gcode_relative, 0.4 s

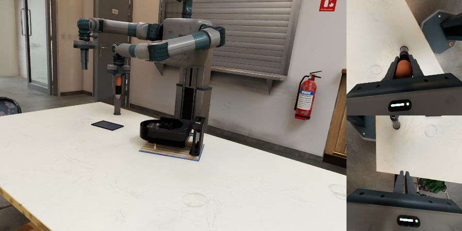R 518 -424 268, 0 0 -100, 100 0 0, 7. L 437 -200 142, -1 -1 -100, -89 45 0, 35. Base. Camera 1604 1076 475, -78 -57 -26, -60 80 8

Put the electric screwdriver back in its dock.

T1 G91 G1 X0.0 Y0.0 Z0.0 A0.0 B0.0 C0.0 S8.6
T2 G91 G1 X0.6 Y-0.9 Z-2.6 A0.0 B0.0 C0.0 S25.4
